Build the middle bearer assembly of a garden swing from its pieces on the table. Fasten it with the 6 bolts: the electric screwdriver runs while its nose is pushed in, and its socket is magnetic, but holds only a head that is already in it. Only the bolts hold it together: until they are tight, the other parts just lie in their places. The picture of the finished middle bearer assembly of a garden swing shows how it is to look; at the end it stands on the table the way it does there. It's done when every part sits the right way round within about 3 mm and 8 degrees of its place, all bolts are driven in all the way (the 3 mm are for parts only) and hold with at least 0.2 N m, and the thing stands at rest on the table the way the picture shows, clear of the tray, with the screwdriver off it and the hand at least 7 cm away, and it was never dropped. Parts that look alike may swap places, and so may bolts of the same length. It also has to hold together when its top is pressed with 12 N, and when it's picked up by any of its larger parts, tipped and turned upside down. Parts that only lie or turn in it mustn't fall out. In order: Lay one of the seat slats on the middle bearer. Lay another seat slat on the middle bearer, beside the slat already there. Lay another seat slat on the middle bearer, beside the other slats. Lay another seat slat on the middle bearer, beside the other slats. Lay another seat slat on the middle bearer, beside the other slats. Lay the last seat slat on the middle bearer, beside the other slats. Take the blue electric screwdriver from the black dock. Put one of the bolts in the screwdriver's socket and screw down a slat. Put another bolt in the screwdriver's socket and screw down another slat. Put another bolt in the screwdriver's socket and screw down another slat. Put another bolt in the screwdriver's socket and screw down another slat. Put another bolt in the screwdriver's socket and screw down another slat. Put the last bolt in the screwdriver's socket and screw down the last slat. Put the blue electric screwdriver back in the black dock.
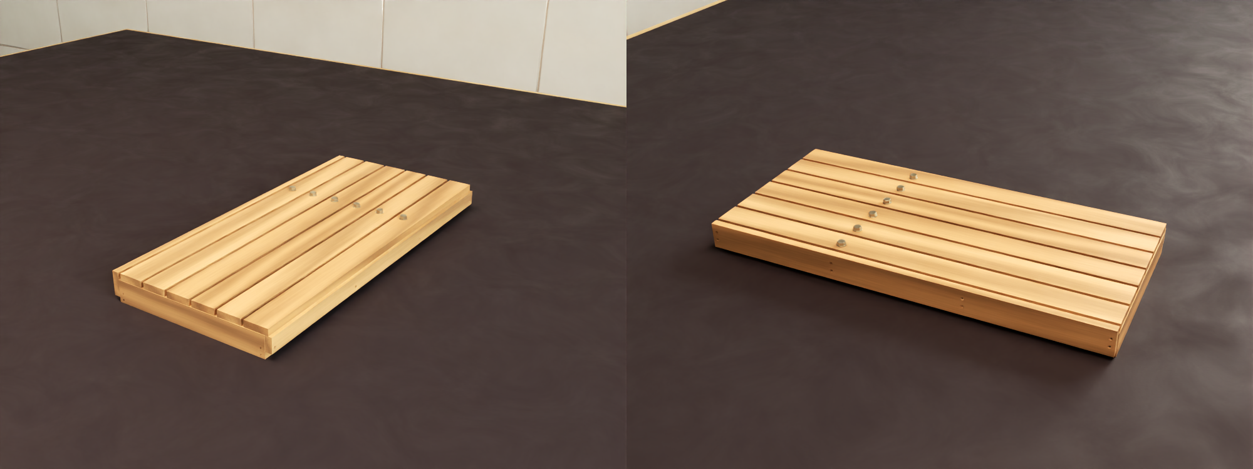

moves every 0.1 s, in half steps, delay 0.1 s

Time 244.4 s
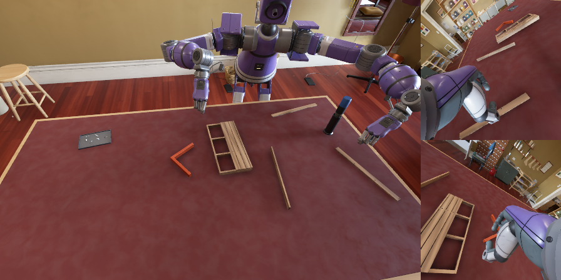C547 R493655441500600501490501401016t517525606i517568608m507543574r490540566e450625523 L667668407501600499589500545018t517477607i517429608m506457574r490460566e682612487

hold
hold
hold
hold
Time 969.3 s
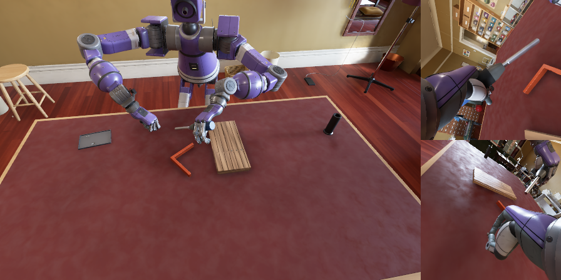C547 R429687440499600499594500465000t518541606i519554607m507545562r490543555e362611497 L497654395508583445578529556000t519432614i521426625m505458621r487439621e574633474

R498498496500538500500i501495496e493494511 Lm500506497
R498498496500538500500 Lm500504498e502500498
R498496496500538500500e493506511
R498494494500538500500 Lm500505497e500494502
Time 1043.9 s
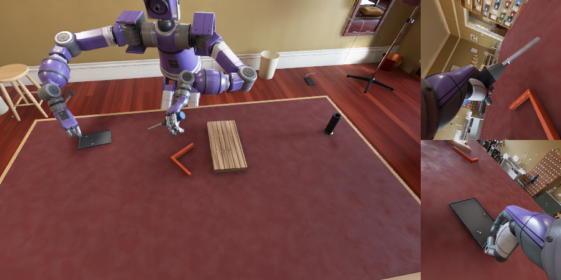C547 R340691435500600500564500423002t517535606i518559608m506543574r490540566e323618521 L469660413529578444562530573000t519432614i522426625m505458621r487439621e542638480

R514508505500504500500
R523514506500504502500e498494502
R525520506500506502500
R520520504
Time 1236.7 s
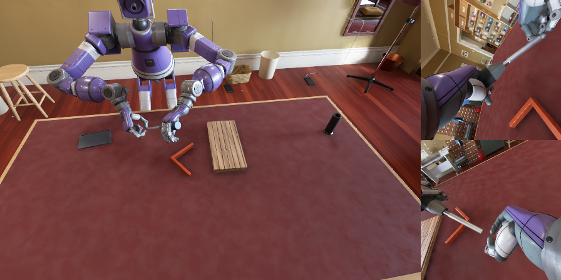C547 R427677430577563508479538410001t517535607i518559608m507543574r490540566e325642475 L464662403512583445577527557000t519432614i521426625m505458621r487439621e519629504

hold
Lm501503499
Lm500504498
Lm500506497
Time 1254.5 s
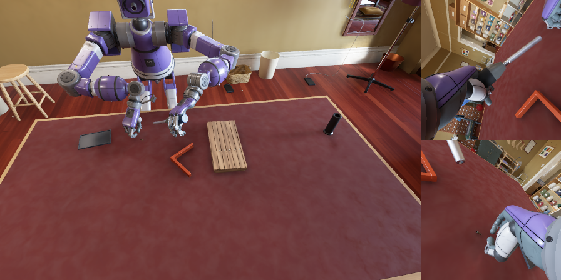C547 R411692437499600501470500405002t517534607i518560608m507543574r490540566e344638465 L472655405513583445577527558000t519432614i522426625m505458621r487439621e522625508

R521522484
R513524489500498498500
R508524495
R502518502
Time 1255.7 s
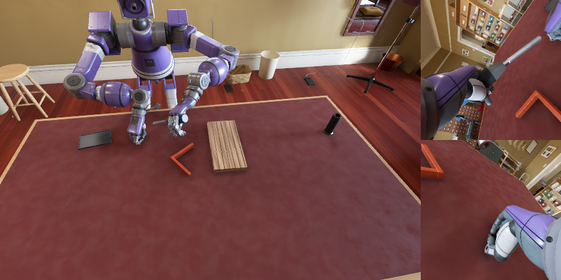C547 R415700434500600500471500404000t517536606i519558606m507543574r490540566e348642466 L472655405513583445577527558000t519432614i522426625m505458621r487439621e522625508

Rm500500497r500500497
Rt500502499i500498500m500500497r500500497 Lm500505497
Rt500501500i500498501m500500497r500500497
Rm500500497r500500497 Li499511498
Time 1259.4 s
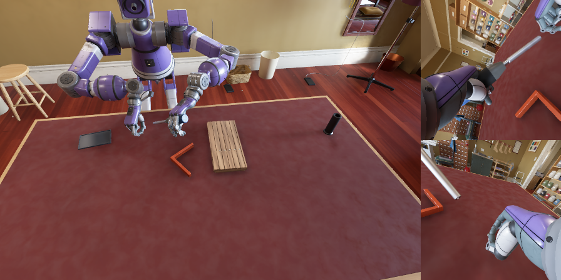C547 R419686433527595484462495408000t518541605i519554607m507545563r490543556e340641467 L472655404513583445577527558000t519432614i521426625m505458621r487439621e522625508

R510484495486510467500
R512482497486508467500 Lm500507496
R512482499486508467500
R514482497488508471500 Lm500506497
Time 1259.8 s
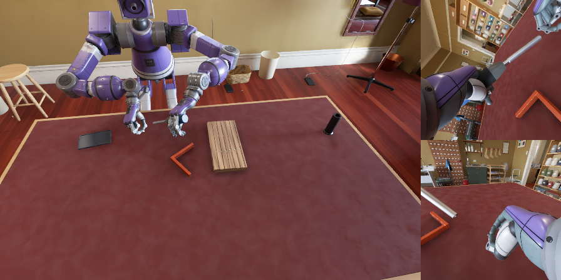C547 R422682431547583472454496411000t518541605i519554607m507545563r490543556e336645471 L472655404513583445577527558000t519432614i522426625m505458621r487439621e522625508

R516486493495504484500e502502500 Lm500503499
R514490493497502492500
R508494495 Lm500504498
Lm500507496
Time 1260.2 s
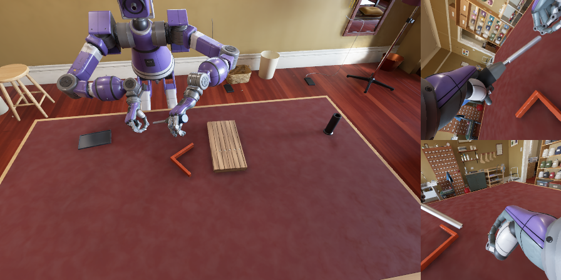C547 R425678430558574465450498413000t518541605i519554607m507545563r490543556e336647472 L472655404513583445577527558000t519432614i522426625m505457621r487439621e522625508

hold
hold
Lm500504498
L494504496
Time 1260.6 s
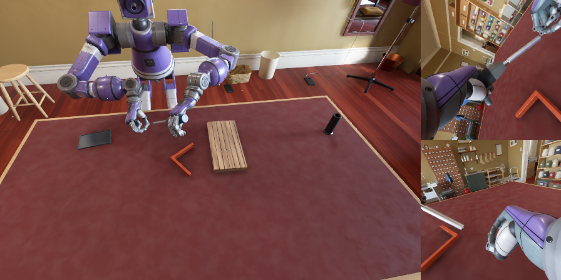C547 R426678430558574465450498413000t518541605i519554607m507545563r490543556e336647472 L472655404513583445577527558000t519432614i522426625m505459621r487439621e522625508

L483514493
L475524492m500506497
L471530492
L474524498
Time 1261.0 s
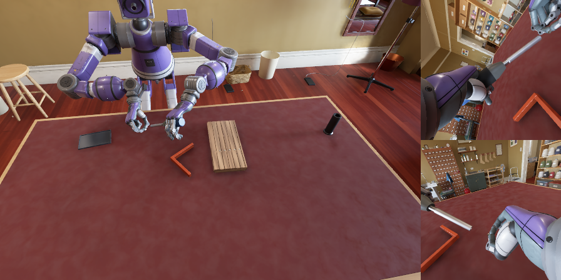C547 R426678430558574465450498413000t518541605i519554607m507545563r490543556e336647472 L468659403513583445577527558000t519432614i522426625m505458621r487439621e520627506

L478516504m500504498
L486506505
hold
Lm500507496
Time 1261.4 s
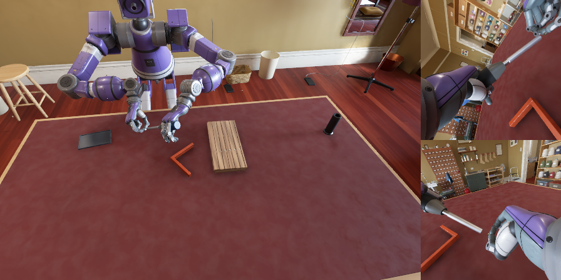C547 R426678430558574465450498413000t518541605i519554607m507545563r490543556e336647472 L464662403513583445577527558000t520432614i522426625m506457621r487439621e519630504

Rt500503499 Lm500508495
Lm500507496
Lm500502499
Lt503480485m500501500
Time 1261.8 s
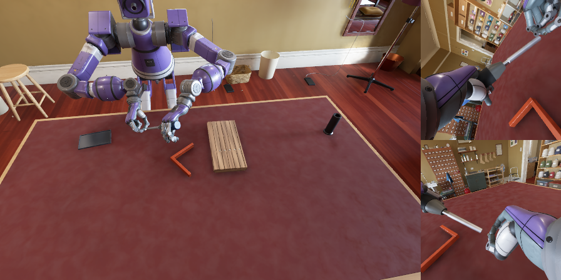C547 R426678430558574465450498413000t518541605i519554607m507545563r490543556e336647472 L464662403513583445577527558000t519432614i521426625m505459620r487439621e519630504

Lm500501500
Lm501501500
Ri501494496 Lm501503499
Lm501504498
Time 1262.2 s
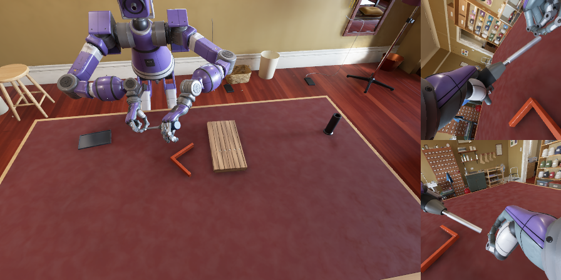C547 R426678430558574465450498413000t518541605i519554607m507545563r490543556e336647472 L464662403513583445577527558000t519432614i521426625m504456622r487439621e519630504

Lm501507496
R502498500
R510494497
R516490495 Lm501502499
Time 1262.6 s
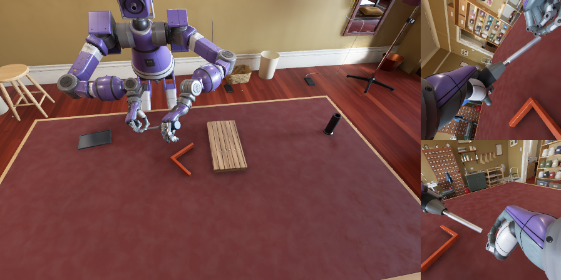C547 R426677430558574465450498413000t518541605i519554607m507545563r490543556e336647472 L464662403513583445577527558000t519432614i521426625m504458621r487439621e519630504

R514488495 Lm501501500
R510488495 Lm500503499
R506494496 Lm500508496
R502498498 Lm501507496
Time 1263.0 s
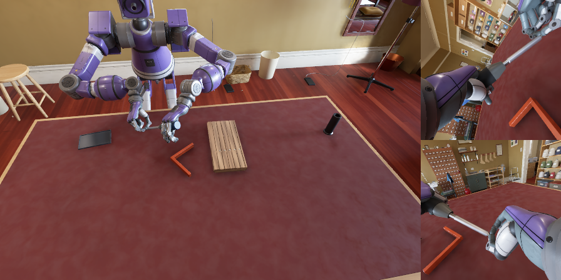C547 R429675428558574465450498413000t518541605i519554607m507545563r490543556e339646470 L464662403513583445577527558000t519432614i521426625m504457622r487439621e519629504

Rt501501500i501496497 Lm501503499
Rm500500501r500500501
Ri501497498m500499502r500499502
Rm500499503r500499503 Lm501505497
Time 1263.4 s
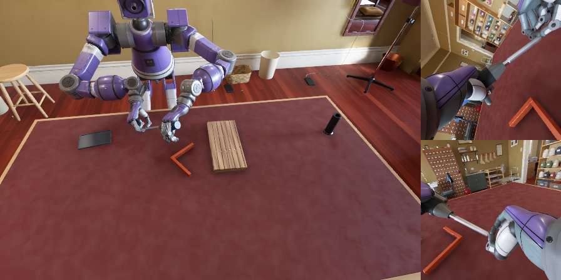C547 R429675428558574465450498413000t518541605i519554607m507545563r490543556e339646470 L464662403513583445577527558000t518432614i521426625m504457622r487439621e519629504

hold
Rm500500502
Lm501503499
R500502500
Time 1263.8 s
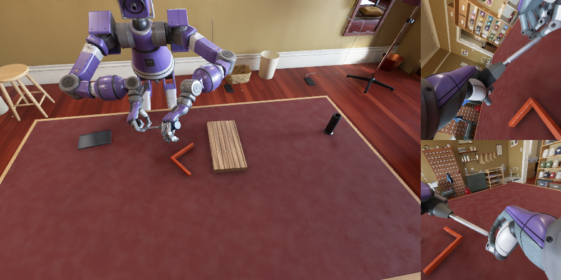C547 R429675428558574465450498413000t518541605i519554607m507544566r490542559e339646470 L464662403513583445577527558000t518432614i521426625m504458621r487439621e519629504

R500504500
Lm501505497
R502500498 Lt503481486m501506497
R502500498
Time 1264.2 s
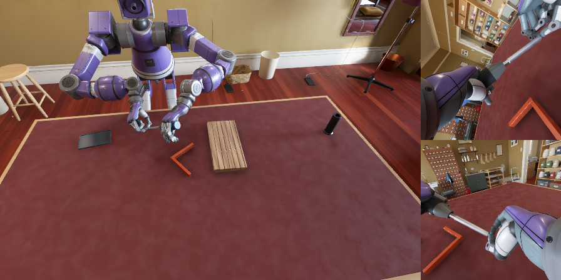C547 R429676428558574465450498413000t518541605i520554607m507544567r490542559e339647470 L464662403513583445577527558000t518432614i521426625m504457621r487439621e519629504

hold
Rr500499501
hold
Lm501505497
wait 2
Lm501503499
hold
R500500500504496498500 Lm501504498
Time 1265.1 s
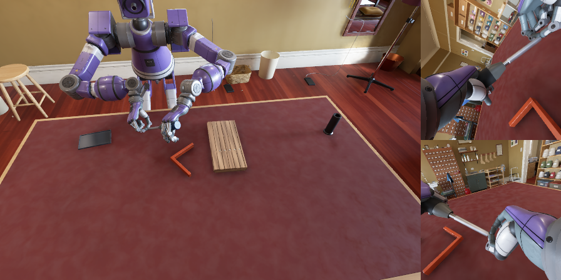C547 R429676428558574465450498413000t518541605i520554607m507544567r490541560e339647470 L464662403513583445577527558000t518432614i521426625m504458621r487439621e519629504

R500498498510490495500 Lm501507496
R500498498517486491500
R498498498521486488500 Lm501505497
R498500498521484486500i500496497r500501499e470482504 Lm501504498
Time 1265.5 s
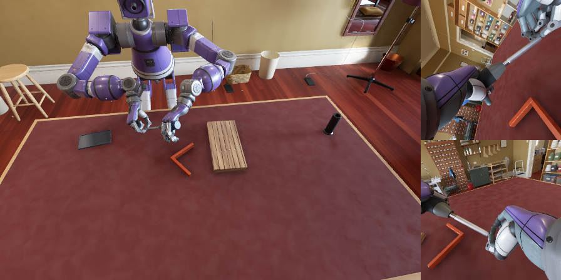C547 R429675428563574474456506410000t518541605i520554607m507544567r490541560e336645471 L464662403513583445577527558000t518432614i521426625m504458621r487439621e519629504

R500500498523482486500t501503499i501495497m500500499
R500500498525482486500m500500498r500501498 Lm501503499
R498498498523484486500t501504498i501494496r500501498
R498498496519486487500t501504499m500501498r500501498 Lm501505498
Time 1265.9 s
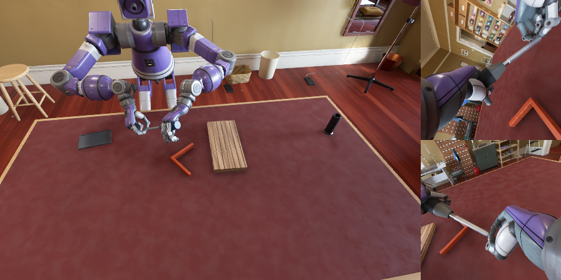C547 R429676428572569495469526409000t518541605i520554607m507544566r490542559e330642472 L464662403513583445577527558000t518432614i521426625m504458621r487439621e519630504

R500498496513490491500m500501498 Lm500508495
R500498498508494495500t501504499r500500499 Li499511499
Lm501506496
Li499511498
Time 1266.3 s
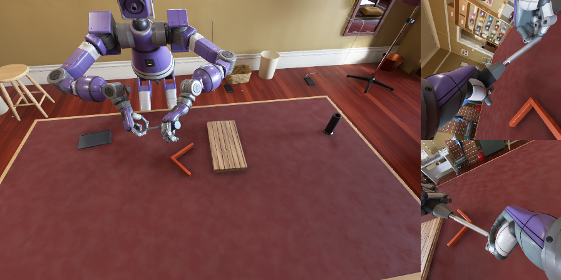C547 R429675428576564508478538410000t518541606i519553607m507545563r490543557e327641473 L464662403513583445577527558000t519432614i521426625m505459621r487439621e519630504

Lm500504498
Lm500503499
hold
Lm500508496
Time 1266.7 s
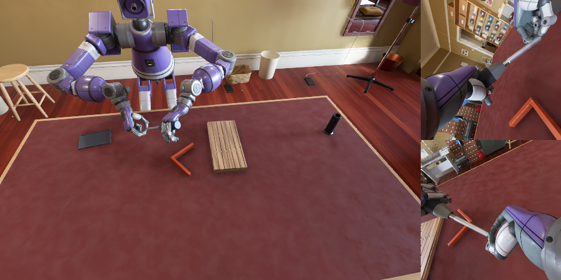C547 R429675428577564509479538410000t518541606i519554607m507545563r490543556e327640473 L464662403513583445577527559000t519432615i521426625m506458621r487439621e519630504

R502500500504496498500 Lm499510494
R502502500510492493500 Lm500509495
R502502500517488491500 Lt502481486m500504498
R502502498521484488500 Li500511498m500503499
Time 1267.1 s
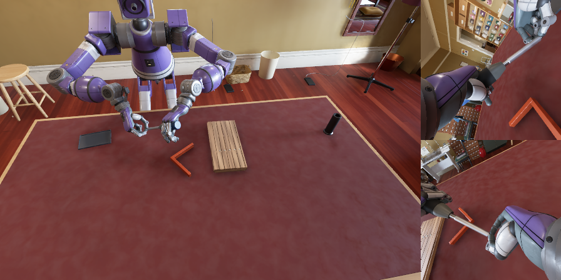C547 R429675429578561513482542411000t518541606i519554607m507545563r490543556e327640473 L464662403513583445577527558000t519432615i521426625m505460620r487439621e519630504

R500502498523484486500
R498500498523484486500 Lm500506497
R500500498523484486500e506498496 Lm500507496
R502502498523484486500
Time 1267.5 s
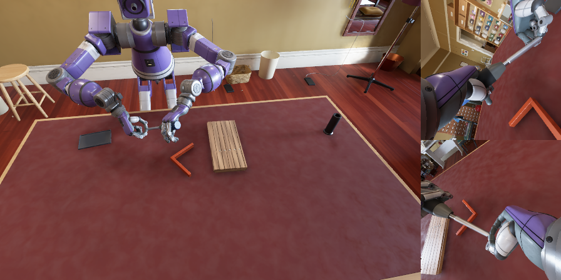C547 R430675429581550532497557418000t518541606i519554607m507545563r490543556e326640473 L464662403513583445577527558000t519432615i521426625m505458621r487439621e519630504

R500500498519484489500 Lm500505497
R500500498515488491500
R500500500510494493500
hold
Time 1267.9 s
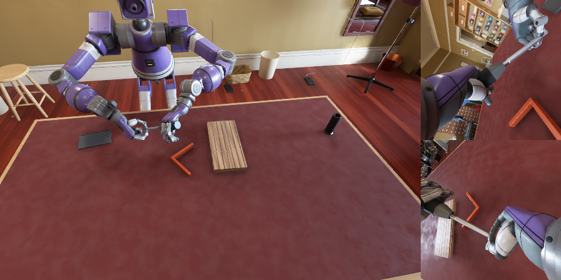C547 R430675429580537547511568428000t518541606i519553607m507545563r490543556e329641472 L464662403513583445577527558000t519432614i521426625m505459621r487439621e519630504

hold
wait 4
R498502500
R496502502
hold
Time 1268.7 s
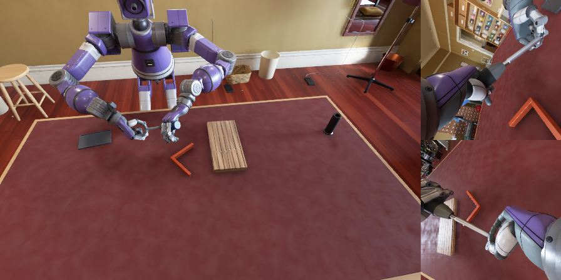C547 R430675429580535549513569429000t518541606i519553607m507545563r490543556e329642472 L464662403513583445577527558000t519432614i521426625m505459621r487439621e519630504

hold
R500502500t499504499
Lt502480485
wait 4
Rt499503498
Rt500502499i501497498
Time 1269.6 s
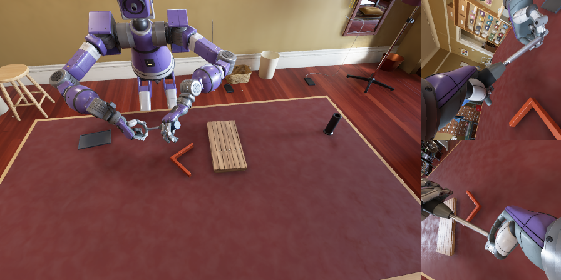C547 R429675429580535549513569429000t519541606i519554607m507545563r490543556e329642472 L464662403513582445577527558000t519432614i521426625m505459621r487439621e519630504

Rt500499500i500501500
hold
Rt500498500i500502500
R500500500t500497500i499503500
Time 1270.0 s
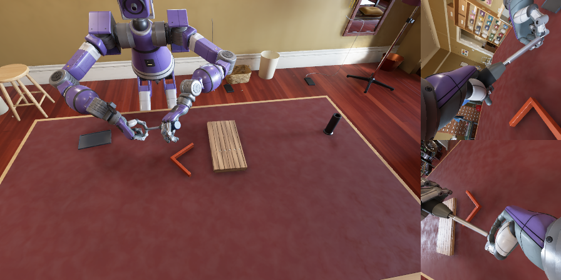C547 R429675429580535549513569429000t519540606i519554607m507545563r490543556e329642473 L464662403513582445577527558000t519432614i521426625m505459621r487439621e519630504

Rt500497500
hold
Rt500498500i500501500m500499504r500499503
R496500502t499499500m500499507r500499505
R490504507t499499500m500498507r500499505
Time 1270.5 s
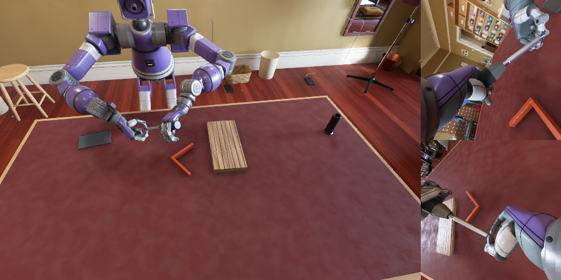C547 R429675429580535549513569429000t519537606i519557607m507545564r490543557e329642473 L464662403513583445577527558000t519432614i521426625m505459621r487439621e519630504

R488506507i500501500m500500502r500499505
R488508505m499500502r500499505
R490508505i500501501m499500502r500499504
Rm500499503
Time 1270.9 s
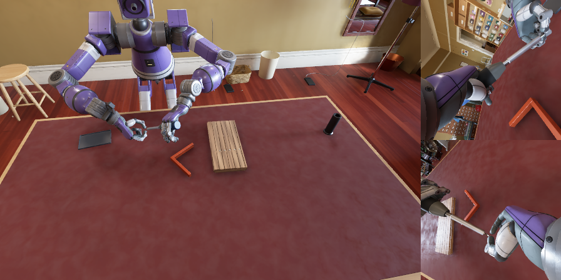C547 R427676430580535548513569429000t518536606i519558607m507544570r490541564e327642474 L464662403513583445577527558000t519432614i521426625m505459621r487439621e519630504

Rm500500502
Rm500500502
Rm500501502
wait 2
Rt500499500
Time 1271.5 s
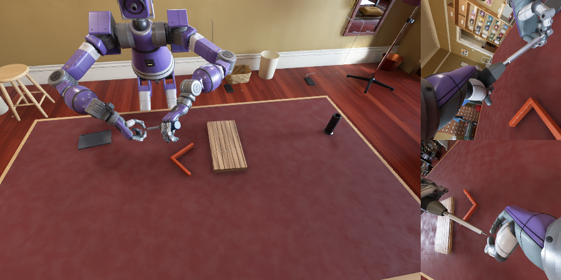C547 R427677431580535549513569429001t518536606i519559608m506543574r490540566e326643474 L464662403513583445577527558000t519432614i521426625m505459621r487439621e519630504

R492500507 Lm500504498
R481498517i500501500
R464496523494498504500 L508494499500500498500
R446490524489498511500 L518488497498500496500
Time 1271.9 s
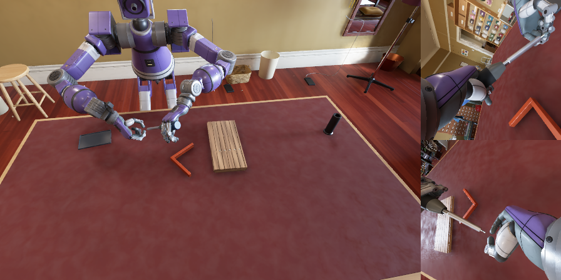C547 R425677433580535548513569429002t518535606i519559608m506544574r490540566e324642476 L464662403513583445577527558000t518432614i521426625m505458621r487439621e519630504

R437484515483496515500 L534482497495498488500
R438482501477494520500e461462517 L546480499490494477500e513482511
R439482494474492524500 L556480500488492471500
R441484494472492524500 L558478502488492469500
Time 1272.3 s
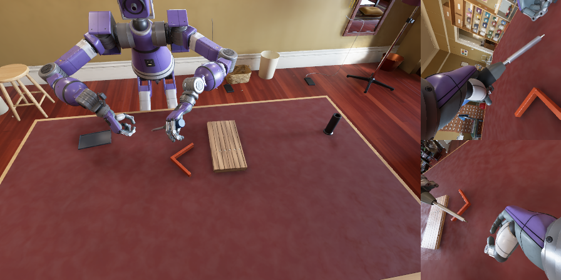C547 R412674435574550545507561421002t518535606i519560608m506544574r490540566e314636481 L471659402522578442578522559000t518432614i521426625m505458621r487439621e521627506

R443486494474492524500 L558476504488494469500
R445484494474490526500 L557476506488494469500
R445482492474490526500 L556478504486492469500
R443484492476490526500 L554478502486492471500
